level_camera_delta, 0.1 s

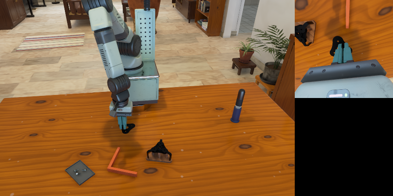R -122 692 831, 1 100 0, -100 1 8, 7. Camera 817, -1 55 84, 100 1 0

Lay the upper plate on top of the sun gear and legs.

R553498487500542499493
